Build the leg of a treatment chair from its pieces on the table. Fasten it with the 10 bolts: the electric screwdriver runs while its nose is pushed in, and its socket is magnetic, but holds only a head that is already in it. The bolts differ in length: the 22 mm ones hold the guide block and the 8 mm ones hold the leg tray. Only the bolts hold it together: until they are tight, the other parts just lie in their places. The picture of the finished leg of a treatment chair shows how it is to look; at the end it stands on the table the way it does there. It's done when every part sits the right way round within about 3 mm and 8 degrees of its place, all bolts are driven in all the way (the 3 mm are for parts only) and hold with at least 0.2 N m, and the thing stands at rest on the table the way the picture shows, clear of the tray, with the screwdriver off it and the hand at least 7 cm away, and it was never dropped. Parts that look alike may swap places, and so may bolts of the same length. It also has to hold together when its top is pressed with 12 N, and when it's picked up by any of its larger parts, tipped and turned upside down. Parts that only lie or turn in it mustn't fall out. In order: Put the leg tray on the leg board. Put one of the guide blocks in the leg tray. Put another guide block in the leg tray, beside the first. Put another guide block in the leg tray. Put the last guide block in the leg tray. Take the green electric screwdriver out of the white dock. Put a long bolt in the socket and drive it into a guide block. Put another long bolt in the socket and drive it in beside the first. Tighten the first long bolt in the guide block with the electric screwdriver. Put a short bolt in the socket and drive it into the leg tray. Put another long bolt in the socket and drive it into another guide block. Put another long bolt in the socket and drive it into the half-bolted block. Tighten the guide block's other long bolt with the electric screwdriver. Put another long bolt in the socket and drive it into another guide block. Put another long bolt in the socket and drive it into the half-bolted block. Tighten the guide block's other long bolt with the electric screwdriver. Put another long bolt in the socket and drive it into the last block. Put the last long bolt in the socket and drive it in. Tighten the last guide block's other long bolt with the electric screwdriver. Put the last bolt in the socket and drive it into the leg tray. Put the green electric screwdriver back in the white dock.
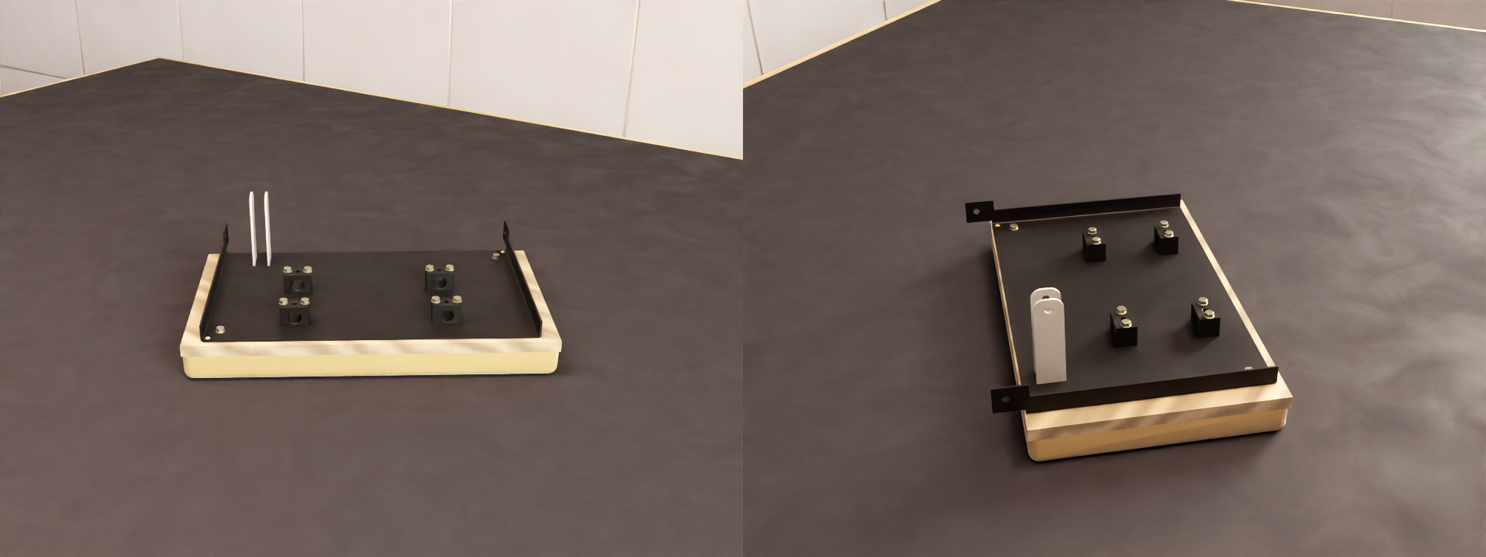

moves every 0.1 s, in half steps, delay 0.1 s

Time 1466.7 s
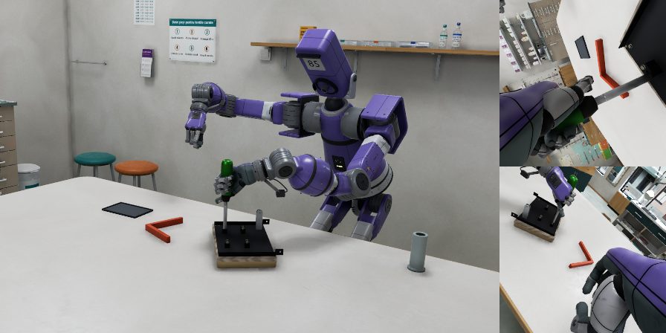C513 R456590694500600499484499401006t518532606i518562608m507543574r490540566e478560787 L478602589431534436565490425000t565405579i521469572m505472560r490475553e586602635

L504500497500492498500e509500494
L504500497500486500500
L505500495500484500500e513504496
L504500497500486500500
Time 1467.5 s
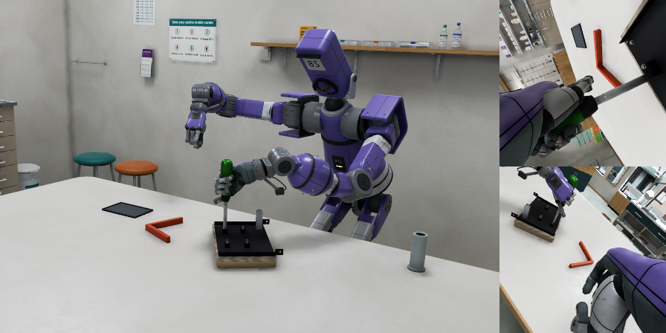C513 R456590694500600499484499401006t518532606i518562608m507543574r490540566e478561787 L479602588440534428574490434000t565405579i521469572m505472560r490475553e588603635

hold
hold
hold
hold
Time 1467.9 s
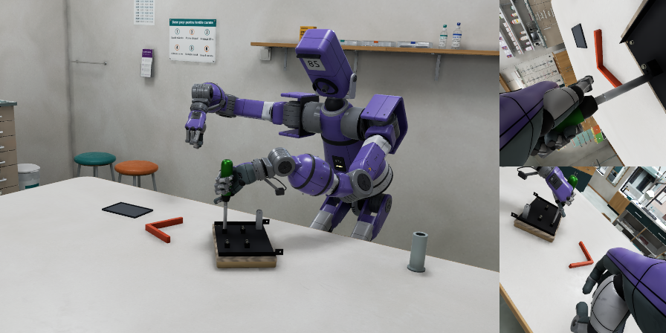C513 R456590694500600499484499401006t518532606i518562608m507543574r490540566e478561787 L479602588440534428574490434000t565405579i521469572m505472560r490475553e588603635

hold
hold
hold
hold
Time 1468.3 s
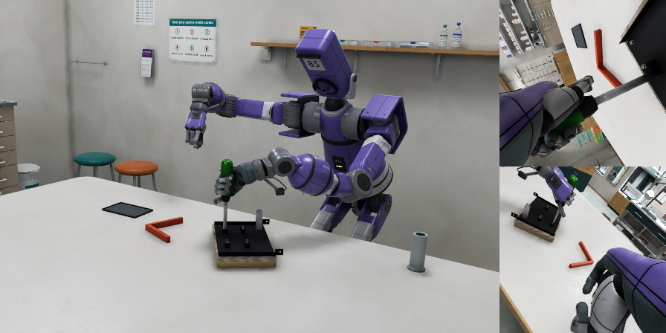C513 R456590694500600499484499401006t518532606i518562608m507543574r490540566e478561787 L479602588440534428574490434000t565405579i521469572m505472560r490475553e588603635

hold
hold
L502500500500492498500
L504500497500486498500e503504504
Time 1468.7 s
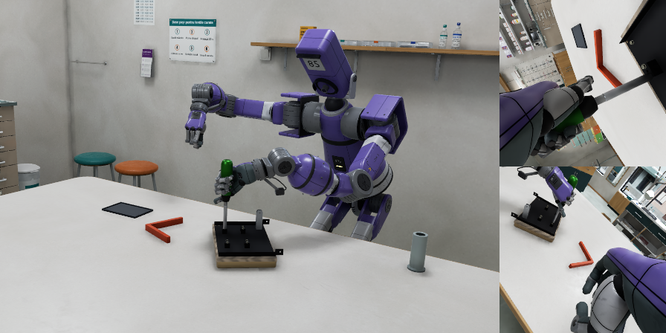C513 R456590694500600499484499401006t518532606i518562608m507543574r490540566e478561787 L479602588440534428574490434000t565405579i521469572m505472560r490475553e588603635

L506500497500484500500
L506498497500484500500e504504501
hold
hold
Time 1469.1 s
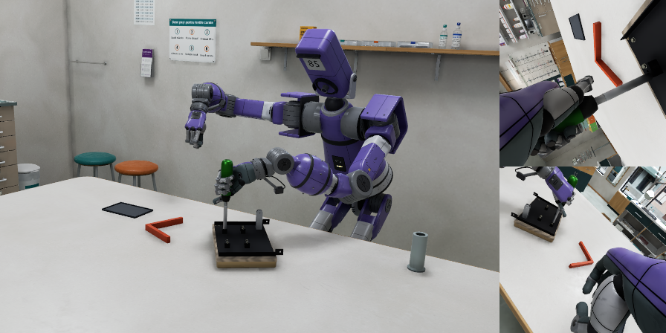C513 R456590694500600499484499401006t518532606i518562608m507543574r490540566e478561787 L480602587449534421581490443000t565405579i521469572m505472560r490475553e588604635

hold
hold
hold
hold
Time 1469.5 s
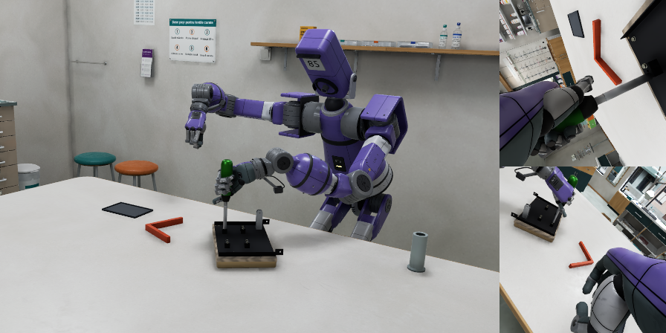C513 R456590694500600499484499401006t518532606i518562608m507543574r490540566e478561787 L480602587449534421581490443000t565405579i521469572m505472560r490475553e588604635

hold
hold
hold
hold
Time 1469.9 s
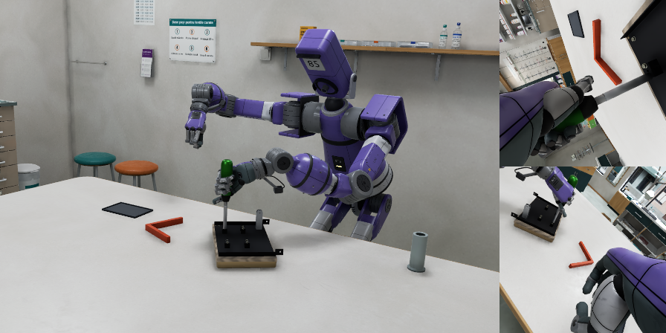C513 R456590694500600499484499401006t518532606i518562608m507543574r490540566e477561787 L480602587449534421581490443000t565405579i521469572m505472560r490475553e588604635

hold
hold
hold
hold
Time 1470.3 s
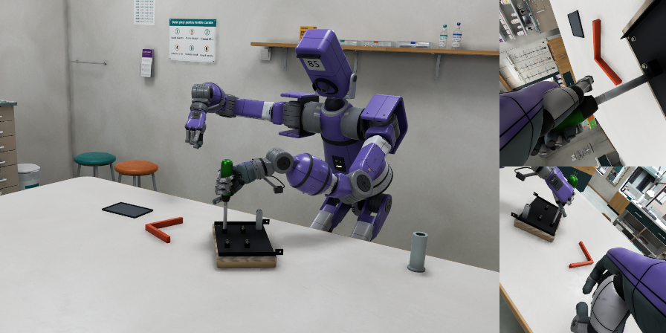C513 R456590694500600499484499401006t518532606i518562608m507543574r490540566e478561787 L480602587449534421581490443000t565405579i521469572m505472560r490475553e588604635

hold
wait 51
L500496500e505494495
hold
L500494498e506488489
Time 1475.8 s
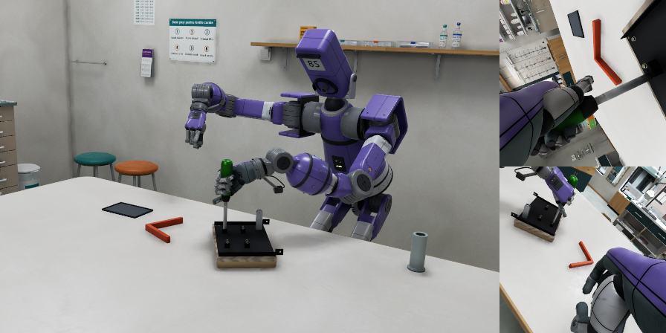C513 R456590694500600499484499401006t518532606i518562608m507543574r490540566e478560787 L480602587449534421581490443000t565405579i521469572m505472560r490475553e588603635

hold
L502494500
hold
hold
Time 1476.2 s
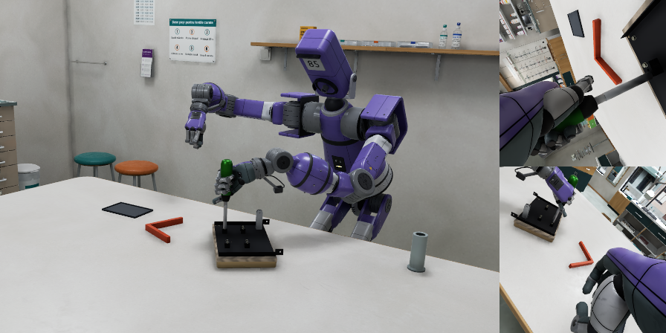C513 R456590694500600499484499401006t518532606i518562608m507543574r490540566e477561787 L480601587449533421581490443000t565405579i521469572m505472560r490475554e589603634

L498500502
hold
L498498502
L500496500
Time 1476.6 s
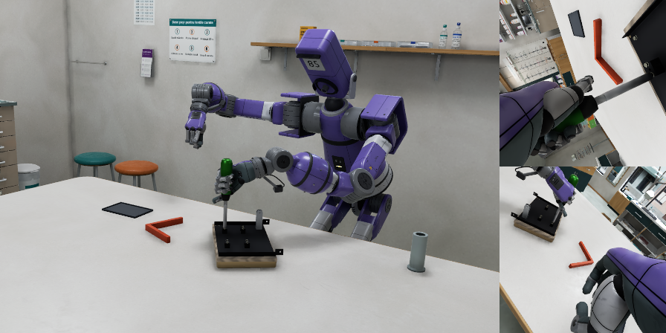C513 R456590694500600499484499401006t518532606i518562608m507543574r490540566e477561787 L480601587449534421581489443000t565405579i521469572m505472560r490475554e589602634

L500494500
hold
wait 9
L502498502
L502492502
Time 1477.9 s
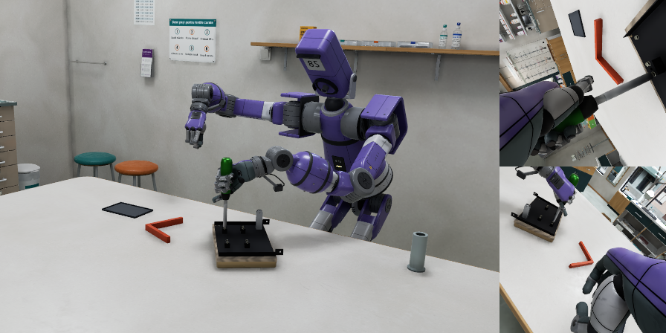C513 R456590694500600499484499401006t518532606i518562608m507543574r490540566e478561787 L480600587449534421581489443000t565405579i521469572m505472560r490475554e589602634

L498486500
L492478501500504500500
L485480507502512500500
L479490510502522500500
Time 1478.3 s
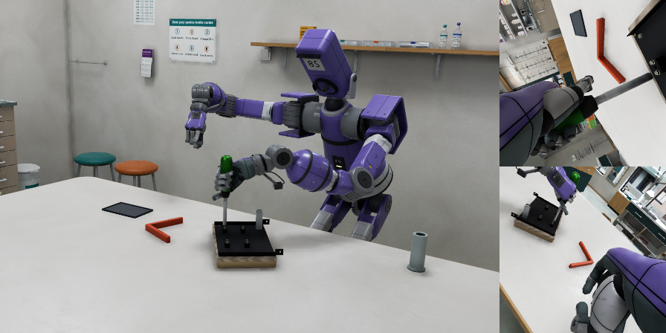C513 R456590694500600499484499401006t518532606i518562608m507543574r490540566e477561787 L479597587447534422580489441000t565405579i521469572m505472560r490475554e588600633

L475504510502524500500
L481508507500518500500e495484495
L489508506500510502500
hold
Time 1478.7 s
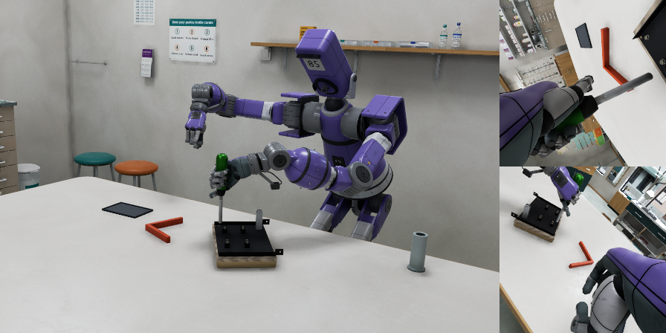C513 R456590694500600499484499401006t518532606i518562608m507543574r490540566e477561787 L474598589437534430571490431000t565405579i521469572m505472560r490475554e586597632

L500502500502502500500
hold
hold
hold
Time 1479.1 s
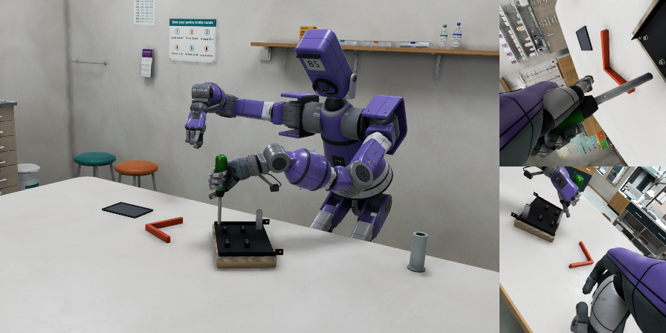C513 R456590694500600499484499401006t518532606i518562608m507543574r490540566e477561787 L474599589436534431571490430000t565405579i521469572m505472560r490475554e586596632

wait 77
L500496500
L500494502
L500488502
L502484500
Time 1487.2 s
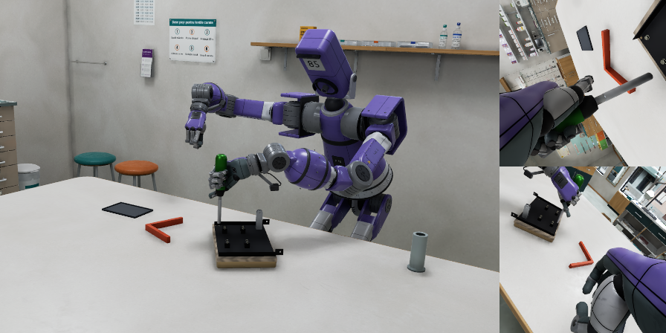C513 R456590694500600499484499401006t518532606i518562608m507543574r490540566e477561787 L474598590436534431571490430000t565405579i521469572m505472560r490475554e586596631

L502476500
L500470500
L498462500
L498456498
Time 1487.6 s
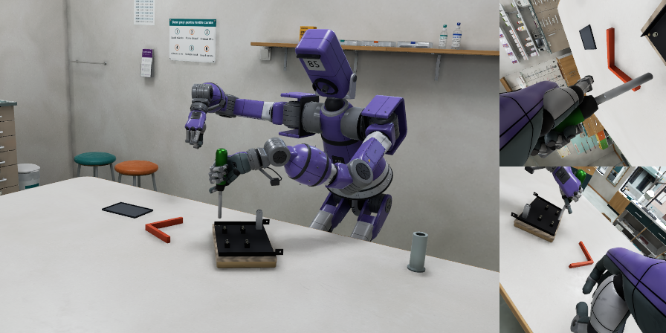C513 R456590694500600499484499401006t518532606i518562608m507543574r490540566e477561787 L474592589436534431571490430000t565405579i521469572m505472560r490475554e586593630

L502454500
L502450500
L502456500
L502468502
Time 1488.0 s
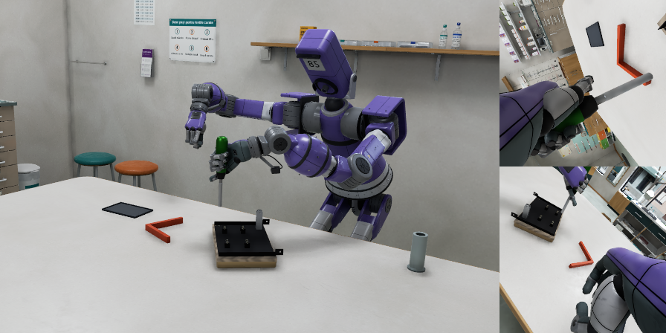C513 R456590694500600499484499401006t518532606i518562608m507543574r490540566e477561787 L474583589436534431571490430000t565405579i521469572m505472560r490475554e584589629

L502484502
hold
hold
hold
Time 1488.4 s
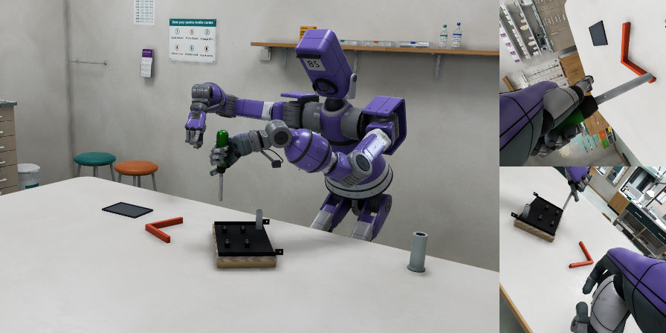C513 R456590694500600499484499401006t518532606i518562608m507543574r490540566e477561787 L474581589436534431571490430000t565405579i521469572m505472560r490475554e584588629

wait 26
L502492500
L504482499
L518462497500496500500
L535444492500492498500
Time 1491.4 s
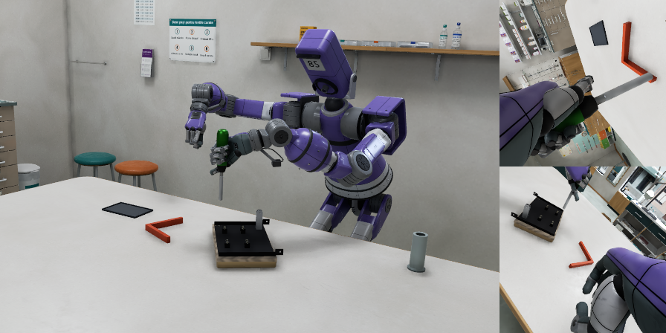C513 R456590694500600499484499401006t518532606i518562608m507543574r490540566e477561787 L475579589436534431571490430000t565405579i521469572m505472560r490475554e585587628

L560436486500488498500
L580440480502484500500
L593454476502482500500
L601462473502482500500
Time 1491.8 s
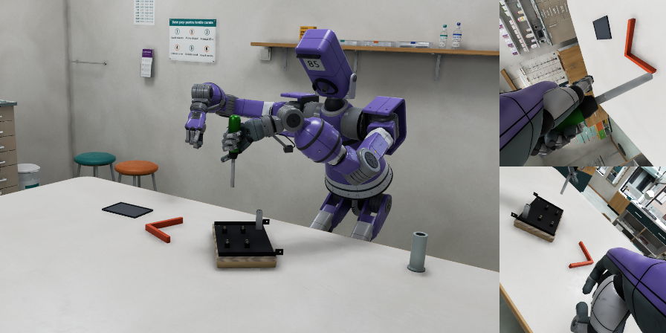C513 R456590694500600499484499401006t518532606i518562608m507543574r490540566e478561787 L488567586443533425577490437000t565405579i521469572m505472560r490475554e594585623

L603472472502484498500
L607478472500482498500
L605484472500482498500
L605488472502482500500
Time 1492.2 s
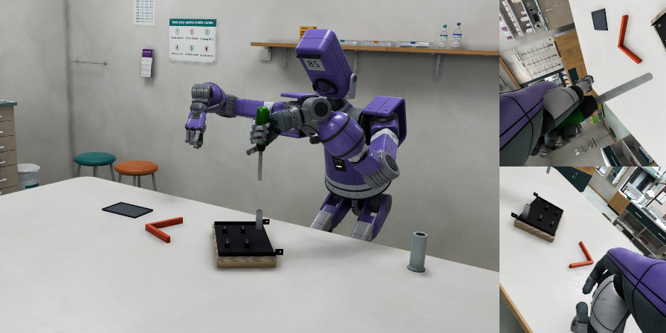C513 R456590694500600499484499401006t518532606i518562608m507543574r490540566e477561787 L510561580452533419584490447000t565405579i521469572m505472560r490475554e608586619

L605494472502484500500
L608496469502484500500
L607498472502484498500
L605500474502484498500
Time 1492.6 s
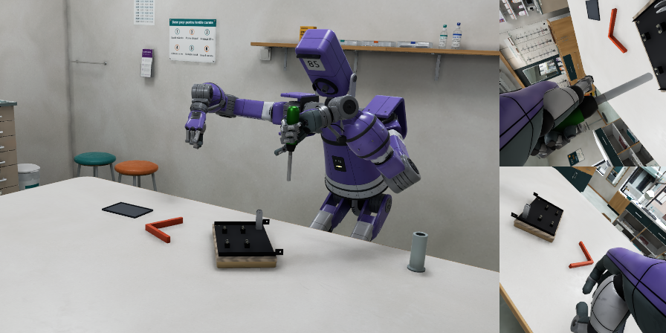C513 R456590694500600499484499401006t518532606i518562608m507543574r490540566e477561787 L531560573462533414589490456000t565405579i521469572m505472560r490475554e625587618

L605502476502482498500
L605504476502482500500
L604504480502484500500
L606506480500484498500
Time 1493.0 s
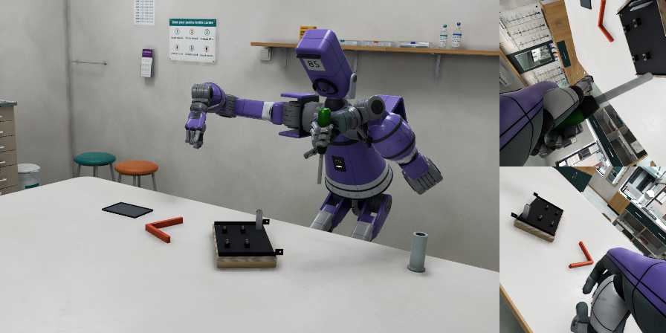C513 R456590694500600499484499401006t518532606i518562608m507543574r490540566e477561787 L553560568472534410594490467000t565405579i521469572m505472560r490475554e642588620

L608508480500484498500
L610514477502484500500
L608516478502484500500e587490544
L605518476502484500500
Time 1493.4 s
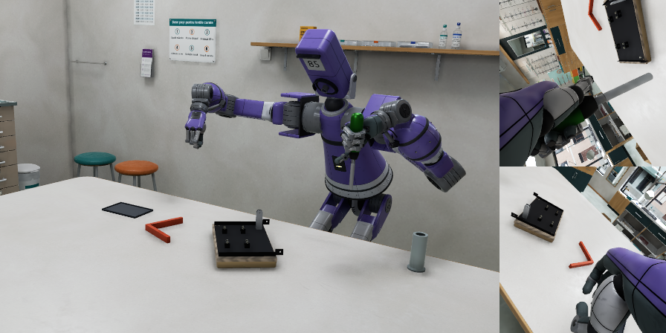C513 R456590694500600499484499401006t518532606i518562608m507543574r490540566e478561787 L576563563482534408597490477000t565405579i521469571m505472560r490475554e661586628

L605522476502484500500e565504550
L603528476502484498500
L603534476502484498500
L600538479502482500500
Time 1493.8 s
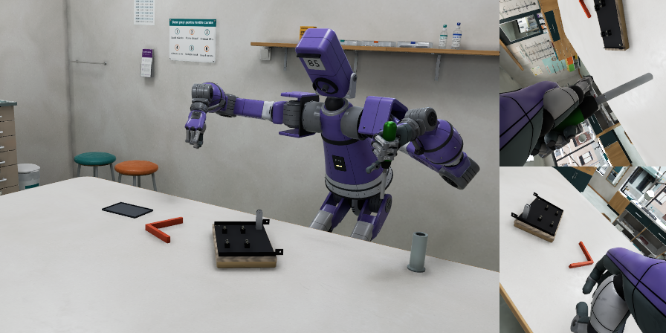C513 R456590694500600499484499401006t518532606i518562608m507543574r490540566e478560787 L598568558492534406599490488000t565405579i521469571m505472560r490475554e672589638

L596546480502482500500
L590554481502484500500
L572558484502488498500e494556536
L549558490502492498500
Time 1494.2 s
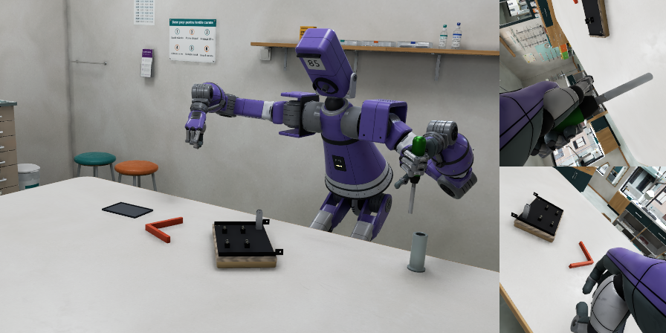C513 R456590694500600499484499401006t518532606i518562608m507543574r490540566e478560787 L617577554501534406599490498000t565405579i521469571m505472560r490475554e673601646

L524544496
L510528498
L504516499
hold
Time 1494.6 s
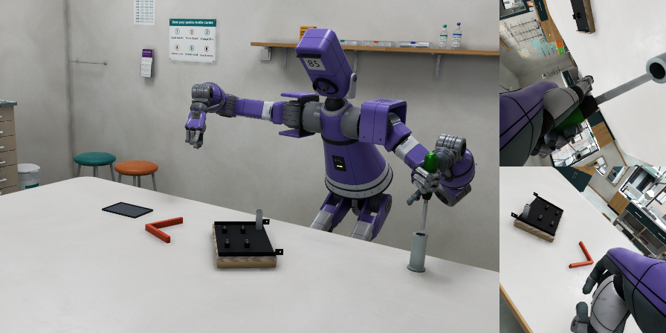C513 R456590694500600499484499401006t518532606i518562608m507543574r490540566e478560787 L622585553504534406599489500000t565405579i521469571m505472560r490475554e672606649

hold
hold
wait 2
L498498500500500502500
hold
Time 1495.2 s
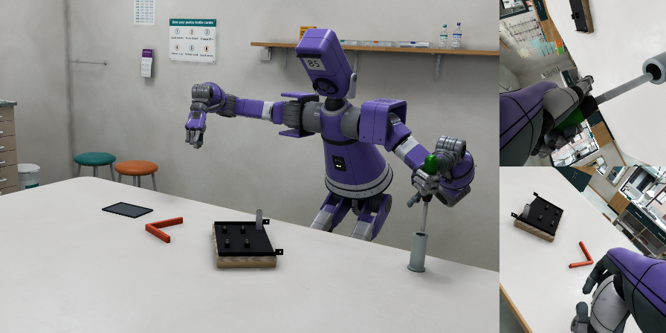C513 R456590694500600499484499401006t518532606i518562608m507543574r490540566e478560787 L622586553504534406599489500000t565405579i521469571m505472560r490475554e672606649

hold
L500500502
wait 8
L500498500
hold
hold
hold
hold
L500502502
L498506502
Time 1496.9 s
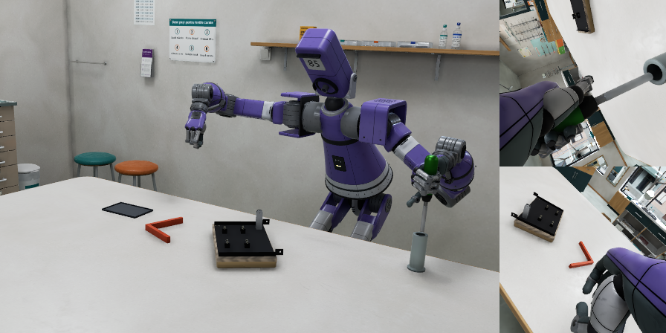C513 R456590694500600499484499401006t518532606i518562608m507543574r490540566e478560787 L622586553504534406599490500000t565405579i521469571m505472560r490475554e672606650

L496516503
L496526501
L498536500
L500542498
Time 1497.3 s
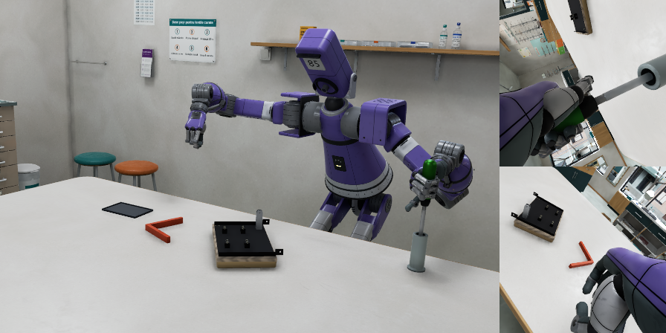C513 R456590694500600499484499401006t518532606i518562608m507543574r490540566e478560787 L621591553504534406599490500000t565405579i521469571m505472560r490475554e671609652

L500546498
L500544498
L500544500
L500540502
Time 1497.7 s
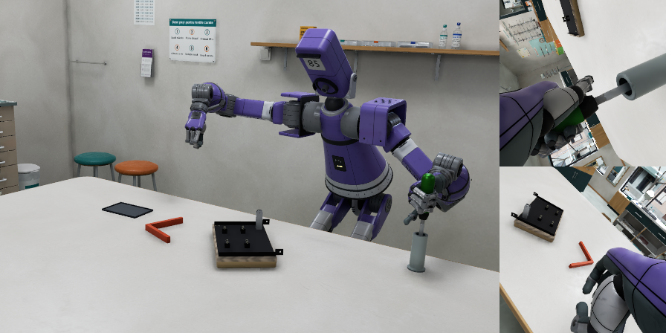C513 R456590694500600499484499401006t518532606i518562608m507543574r490540566e478560787 L621600553504534406599490500000t565405579i521469571m505472560r490475554e670613655

L500534502
L498526502
L498514500
hold
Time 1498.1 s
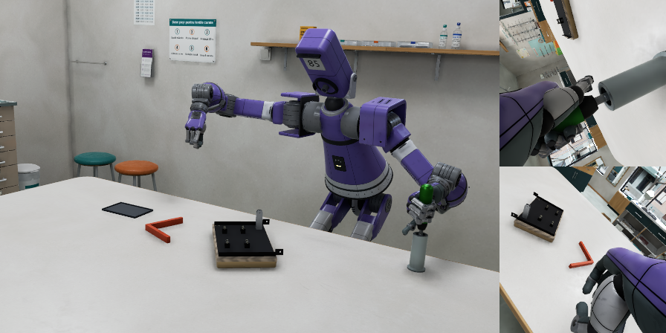C513 R456590694500600499484499401006t518532606i518562608m507543574r490540566e478560787 L621606553504534406599490500000t565405579i521469571m505472560r490475554e669615658

hold
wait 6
L500502502
L500506502
L500510502
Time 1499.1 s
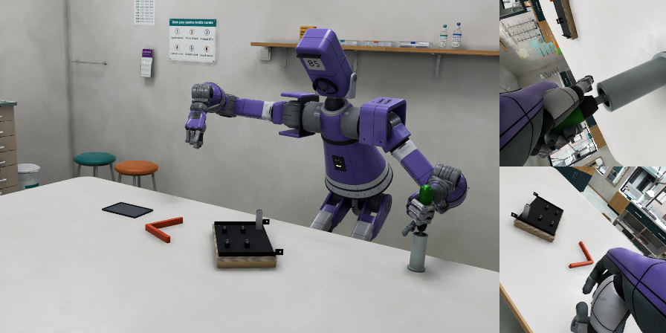C513 R456590694500600499484499401006t518532606i518562608m507543574r490540566e478560787 L621606553504534406599490500000t565405579i521469571m505472560r490475554e669615658

L500512502
L500512502
L500510500
L502512500
